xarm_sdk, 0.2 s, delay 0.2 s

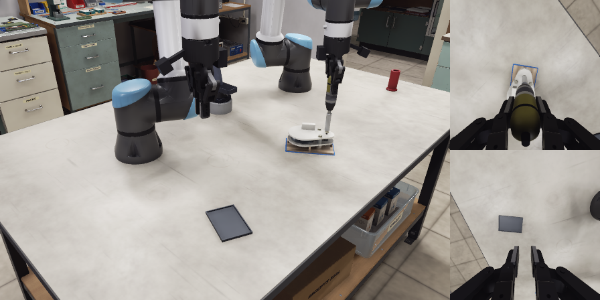R 428 -471 291, 1 -1 -100, -95 30 -1, 18. L 460 28 215, 4 2 -100, 71 -70 1, 33. Camera 1019 -997 628, -61 62 -50, 71 70 0
right.set_servo_cartesian([427.5, -471.0, 291.2, -179.6, -0.2, -107.5])
right.set_gripper_position(184)
left.set_servo_cartesian([460.1, 28.3, 215.5, 179.2, -2.3, 45.3])
left.set_gripper_position(330)

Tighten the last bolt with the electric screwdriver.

right.set_servo_cartesian([427.6, -471.1, 291.3, -179.6, -0.2, -107.5])
left.set_servo_cartesian([460.2, 28.2, 208.0, 179.2, -2.3, 45.3])
left.set_gripper_position(230)
